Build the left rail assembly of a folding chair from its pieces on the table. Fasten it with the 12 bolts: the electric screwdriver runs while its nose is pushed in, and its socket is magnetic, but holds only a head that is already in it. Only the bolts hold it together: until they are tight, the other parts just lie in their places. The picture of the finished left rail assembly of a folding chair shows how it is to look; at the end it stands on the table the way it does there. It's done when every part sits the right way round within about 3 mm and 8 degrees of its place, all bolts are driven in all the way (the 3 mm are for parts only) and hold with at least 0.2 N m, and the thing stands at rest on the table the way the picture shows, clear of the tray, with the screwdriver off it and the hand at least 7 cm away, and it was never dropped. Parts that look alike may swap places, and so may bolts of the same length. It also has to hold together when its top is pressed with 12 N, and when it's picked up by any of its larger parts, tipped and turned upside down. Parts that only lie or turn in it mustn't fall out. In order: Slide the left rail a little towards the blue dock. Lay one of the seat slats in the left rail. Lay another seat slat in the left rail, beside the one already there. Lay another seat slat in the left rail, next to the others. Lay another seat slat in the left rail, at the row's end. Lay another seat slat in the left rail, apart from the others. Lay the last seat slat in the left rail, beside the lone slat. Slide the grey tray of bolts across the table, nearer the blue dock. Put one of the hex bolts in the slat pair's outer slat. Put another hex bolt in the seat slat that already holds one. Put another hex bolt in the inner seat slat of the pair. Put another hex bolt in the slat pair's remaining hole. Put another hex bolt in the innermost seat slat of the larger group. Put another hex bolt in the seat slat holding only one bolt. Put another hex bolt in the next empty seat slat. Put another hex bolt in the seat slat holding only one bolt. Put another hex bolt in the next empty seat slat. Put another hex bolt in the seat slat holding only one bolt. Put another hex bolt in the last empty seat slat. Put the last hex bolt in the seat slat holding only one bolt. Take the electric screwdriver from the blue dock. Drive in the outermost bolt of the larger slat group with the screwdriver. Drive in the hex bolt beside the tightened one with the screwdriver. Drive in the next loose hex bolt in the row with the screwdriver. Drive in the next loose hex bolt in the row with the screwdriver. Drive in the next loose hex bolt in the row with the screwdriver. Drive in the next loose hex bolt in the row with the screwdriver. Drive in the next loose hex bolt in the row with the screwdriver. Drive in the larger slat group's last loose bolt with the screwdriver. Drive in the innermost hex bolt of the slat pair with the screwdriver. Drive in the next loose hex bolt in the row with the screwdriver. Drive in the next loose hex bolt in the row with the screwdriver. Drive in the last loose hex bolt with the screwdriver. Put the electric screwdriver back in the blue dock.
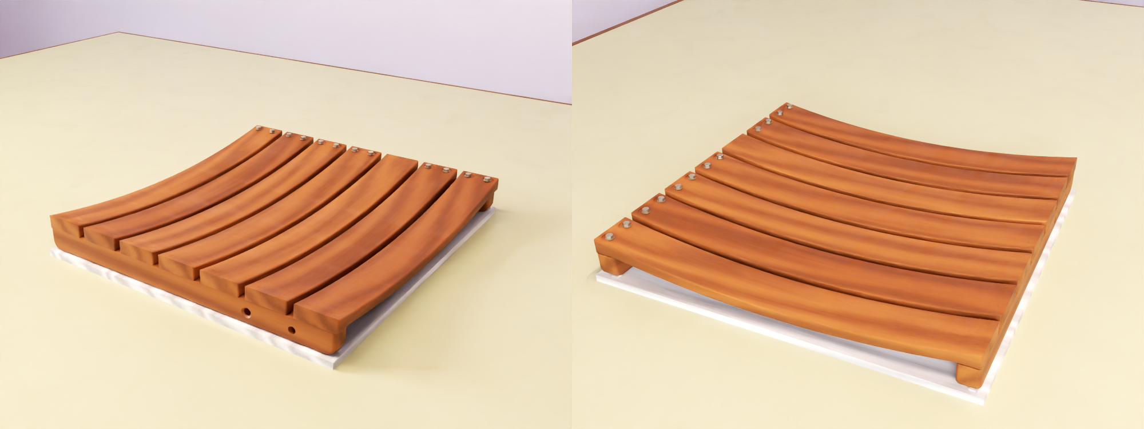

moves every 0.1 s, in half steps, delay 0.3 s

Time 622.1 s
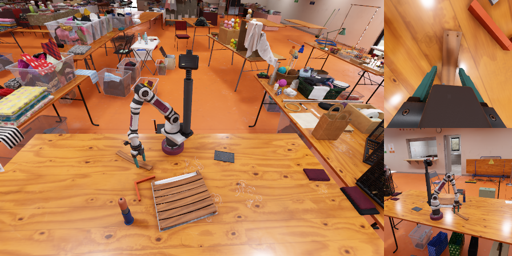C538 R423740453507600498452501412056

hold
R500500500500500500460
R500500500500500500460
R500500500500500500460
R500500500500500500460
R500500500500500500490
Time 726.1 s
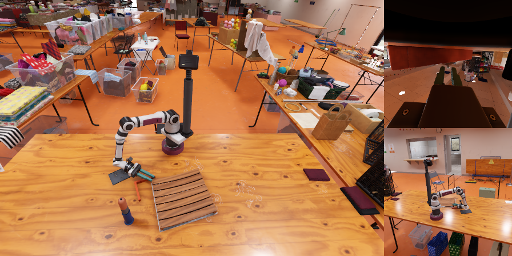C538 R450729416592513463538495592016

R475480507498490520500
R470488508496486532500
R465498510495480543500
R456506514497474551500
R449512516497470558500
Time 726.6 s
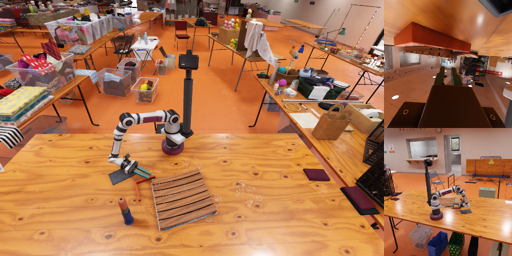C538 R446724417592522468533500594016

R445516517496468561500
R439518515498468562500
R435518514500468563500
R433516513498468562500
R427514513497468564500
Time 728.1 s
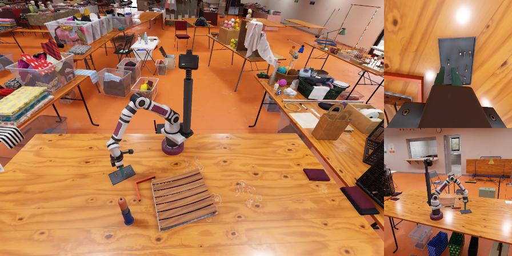C538 R401735427502600500452501588016

hold
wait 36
R500502500500500500494
R500508500
R500514500
R501518498
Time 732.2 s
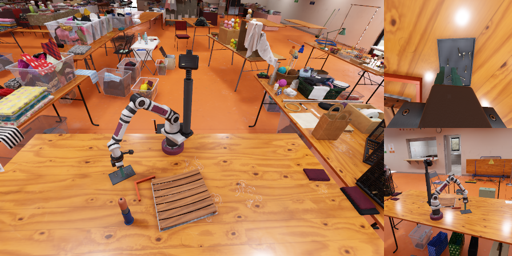C538 R401736427501600500452500588016

R501518498
R500516500
R500512500
R500508500
hold
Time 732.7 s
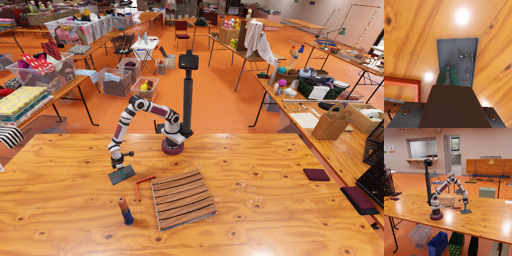C538 R401740427501600500452500588010

hold
R500502500500500500490
hold
hold
hold
hold
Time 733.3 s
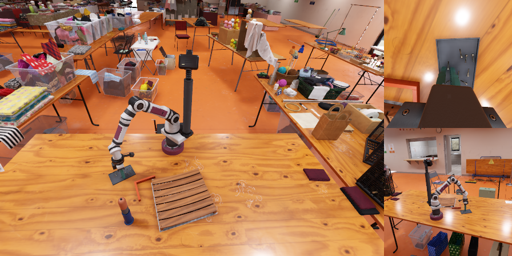C538 R401741427501600500452500588006

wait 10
R500500500
R500496500
R502488499
R511476497502504494500
R523468494502508488500
R540466491503514476500
R559468487503520463500
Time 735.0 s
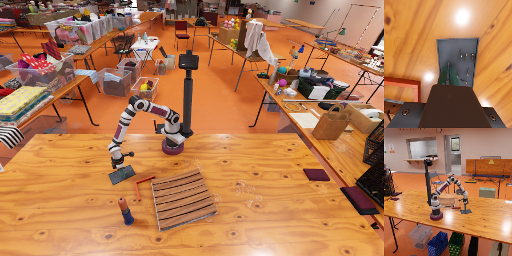C538 R401740427501600500453500588006

R577474482504526451500
R588480479503530442500
R589482475503534436500
R585482476501534435500
R580482476501532435500
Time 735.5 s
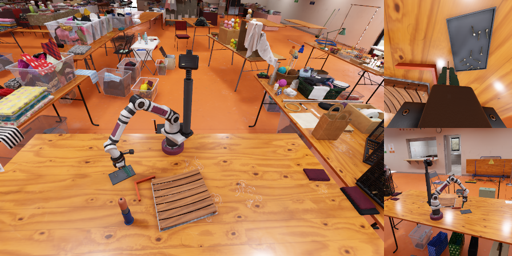C538 R418731423535594500473510596006

R576482477501532435500
R570482477502532434500
R565482478502530434500
R560482481503530434500
R554482481506528439500
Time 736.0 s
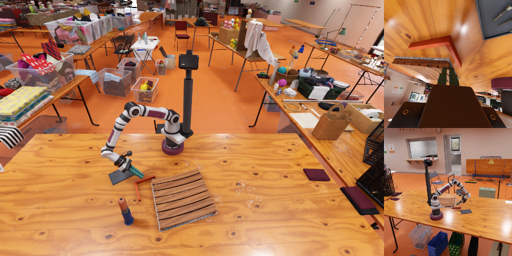C538 R437727417575565487506513599006

R545490484506524447500
R535500488505520457500
R523510492504514472500
R512514495503508484500
R505512497
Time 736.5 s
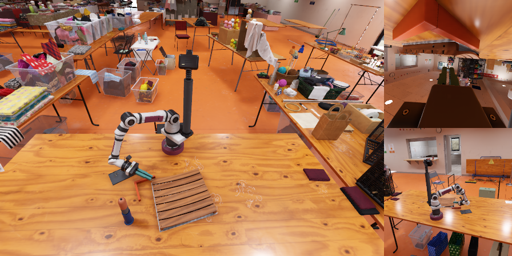C538 R451723412593521469532499595006

R502508501501502498500
R500504500
hold
hold
hold
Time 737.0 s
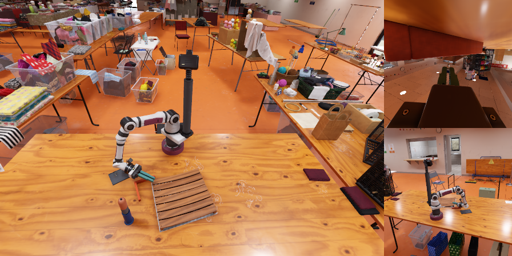C538 R453726411592512464537493593006

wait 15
R499500502501500498500
R498500501
R496502499
hold
R498500499
R498500499
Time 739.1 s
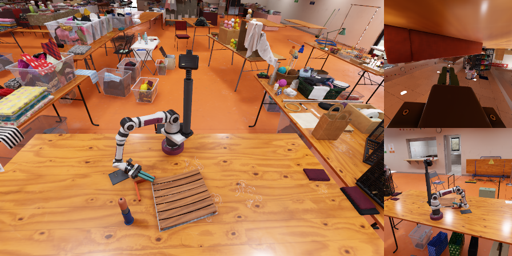C538 R452726411593511464537493593006

R498504499
R500506500
R500506500
R500504500
R500504500
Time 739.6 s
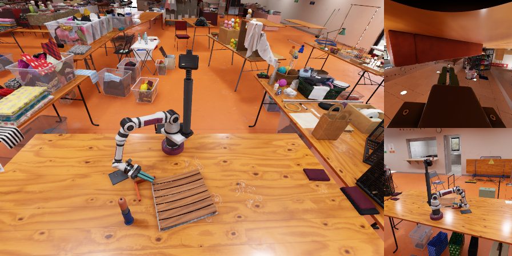C538 R452726411593511464537493593006

R500504500
hold
hold
hold
hold
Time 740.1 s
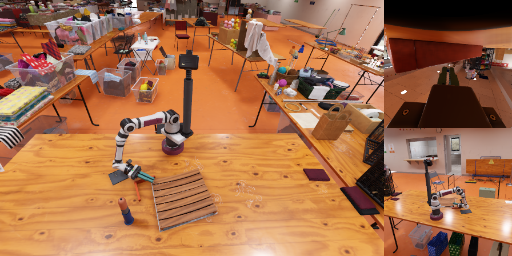C538 R452727411593510464537492593006

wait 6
R500502500
R500500500
R501498498502500501500
R501496498
hold
hold
R500502500
R500504500
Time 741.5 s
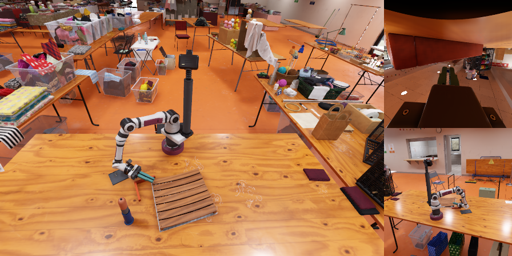C538 R452726411593511464537492592006

R500504500
R500504500
hold
hold
hold
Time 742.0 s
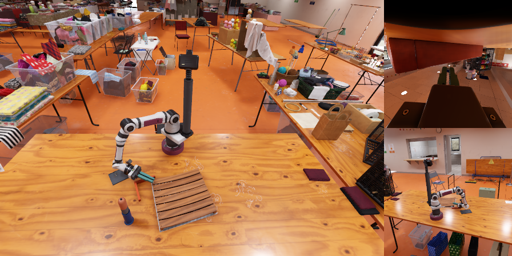C538 R452727411593511464537492592006

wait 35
R500502500
R500504500
R500506500500500500514
R500504500500500500510
hold
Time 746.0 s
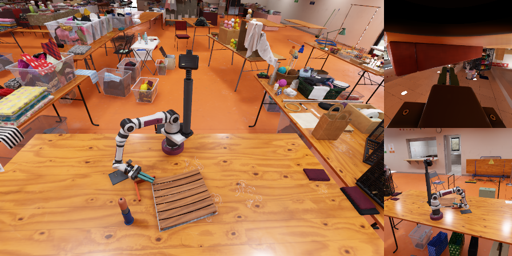C538 R452728411593511464537492592006

hold
R498498501
R496498501
R493494502
R488488505
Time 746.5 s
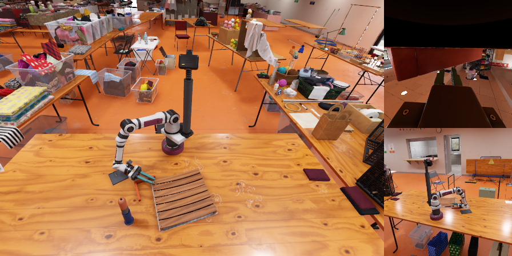C538 R452728411593511464537492592016

R485484508497498503500
R480482511492494512500
R475482513487490523500
R472488517481486534500
R471498520474482542500
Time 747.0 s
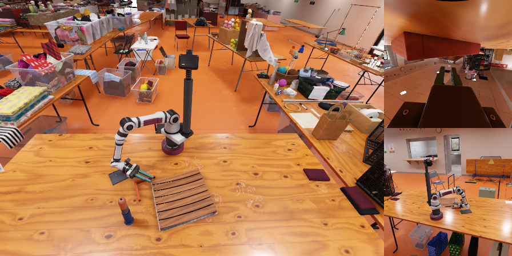C538 R449725412593512464537494593016

R467506525472476550500
R463512526471472554500
R460514528471468554500
R460514528471464554500
R458514529473462553500
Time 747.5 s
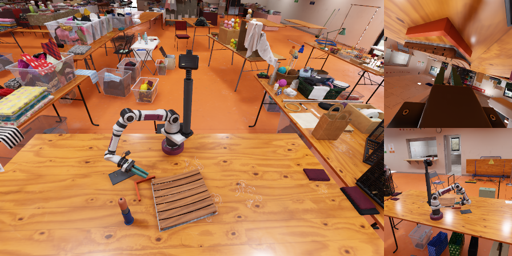C538 R441724418588539473518524595016

R456512528476460551500
R455512532476458551500
R455512532478456550500
R453510532481454549500
R453508530482452547500
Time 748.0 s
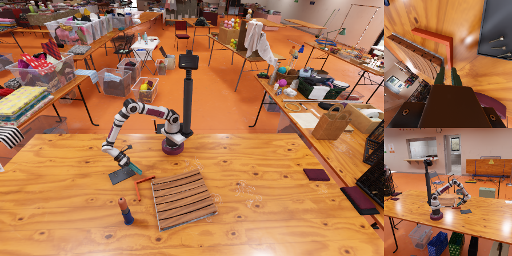C538 R429728426565575486465546581016

R451508531484450545500
R449508530487448544500
R446508532488446545500
R446510532489448543500
R447510530492448539500
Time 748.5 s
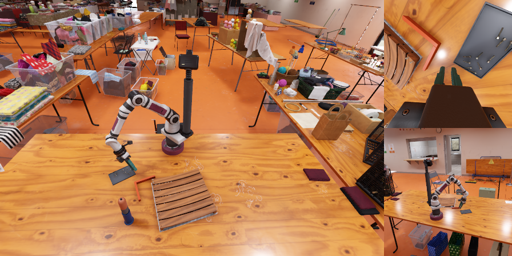C538 R416731434534594493418533547016

R454512526496454534500
R465514519496464526500
R477516514499474518500
R489514509501486511500
R496510505500494506500
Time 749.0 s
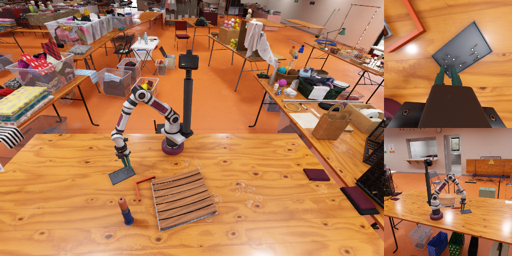C538 R404733441507600494401507509016

R499506502
hold
hold
hold
hold
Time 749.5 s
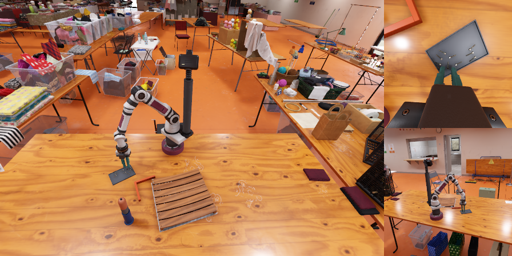C538 R402736443500600493400500499016

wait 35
R500500500500500500494
R500504500
R499508502
R499514504
R501518504
R501518504
R501514502
R499510502
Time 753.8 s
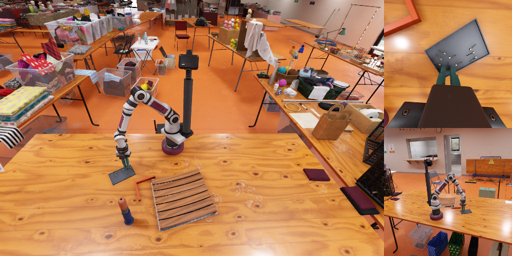C538 R402738443500600493400500499010

R499508502
hold
hold
R500502500500502500490
hold
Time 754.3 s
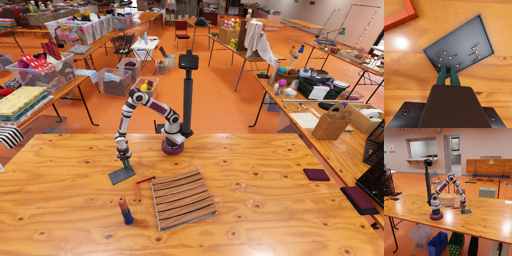C538 R402741444500600493400500499010

hold
hold
hold
hold
hold
